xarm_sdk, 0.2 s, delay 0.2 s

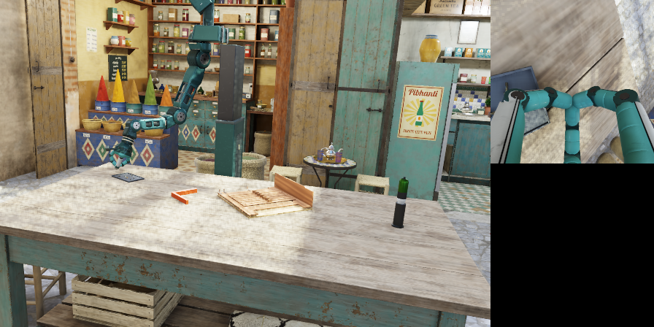R 399 355 38, 48 -16 -86, 34 -87 35, 0, tips 0 -9 137, 8 4 137, -6 3 134. Base. Camera -733 2298 605, 21 -95 -23, -97 -23 5
arm.set_servo_cartesian([398.8, 354.9, 38.2, 157.9, -21.8, 29.6])
arm.set_gripper_position(0)
arm.move_thumb(0.0, -8.8, 136.5)
arm.move_index(7.5, 4.4, 137.1)
arm.move_middle(-5.7, 3.3, 134.2)
base.move(0.0, 0.0, 0.0)

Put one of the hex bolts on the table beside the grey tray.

arm.set_servo_cartesian([417.7, 354.5, 47.1, 143.1, -21.1, 56.7])
arm.move_thumb(0.0, -0.8, 130.5)
arm.move_index(-5.5, -3.1, 124.6)
arm.move_middle(2.3, -1.7, 128.2)
base.move(0.1, 0.0, 0.0)
